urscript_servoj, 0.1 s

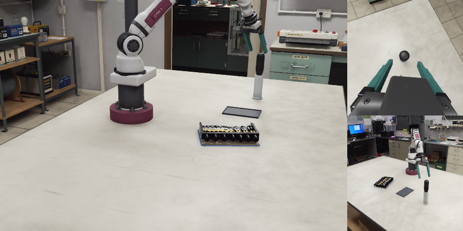R joints -43 38 70 -3 53 -37, 411 430 231, 24 40 -88, 87 -49 2, 70. Camera 661 -1350 532, -32 89 -33, 94 34 1
servoj([-0.7534, 0.6689, 1.2265, -0.0552, 0.9178, -0.6488])
rq_move(32)

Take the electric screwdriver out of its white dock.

servoj([-0.7542, 0.6737, 1.2392, -0.0316, 0.8975, -0.6394])
